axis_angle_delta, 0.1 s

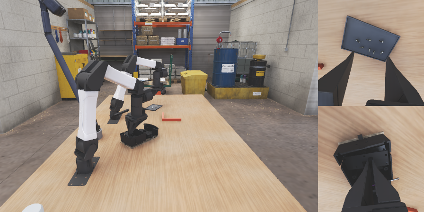R 218 -69 64, -6 14 -99, -70 70 14, 7. L 317 552 102, 2 -1 -100, 30 95 0, 62. Camera 368 -1014 498, 0 96 -30, 100 -1 -1

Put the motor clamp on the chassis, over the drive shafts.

right position: 0.0 0.0 -0.2; rotation: -0.73 0.68 0.01 0.4; gripper: 0.0
left position: 0.0 0.0 0.0; rotation: -0.72 0.30 0.62 0.1
